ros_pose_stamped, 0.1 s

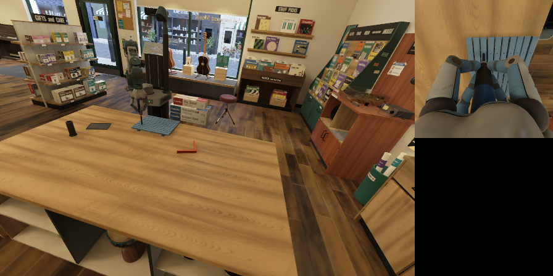R 493 214 161, -1 -2 -100, -72 70 0, 25, tips 0 -23 156, 23 0 155, 0 22 156, -21 0 156. Base. Camera 1580 959 695, -84 -16 -51, -24 96 10
pose: {position: {x: 0.4929, y: 0.2143, z: 0.1610}, orientation: {x: 0.390, y: -0.921, z: 0.005, w: 0.009}}
gripper: {position: 0.0253}
thumb: {thumb_x: 0.0000, thumb_y: -0.0226, thumb_z: 0.1558}
index: {index_x: 0.0225, index_y: 0.0000, index_z: 0.1553}
middle: {middle_x: 0.0000, middle_y: 0.0216, middle_z: 0.1562}
ring: {ring_x: -0.0214, ring_y: 0.0000, ring_z: 0.1562}
base: {forward: 0.0000, left: 0.0000, turn_left: 0.000}

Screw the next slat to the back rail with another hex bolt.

pose: {position: {x: 0.4929, y: 0.2134, z: 0.1570}, orientation: {x: 0.390, y: -0.921, z: 0.004, w: 0.009}}
gripper: {position: 0.0105}
thumb: {thumb_x: 0.0000, thumb_y: -0.0058, thumb_z: 0.1469}
index: {index_x: -0.0065, index_y: -0.0040, index_z: 0.1363}
middle: {middle_x: 0.0010, middle_y: -0.0014, middle_z: 0.1433}
ring: {ring_x: 0.0036, ring_y: -0.0040, ring_z: 0.1412}
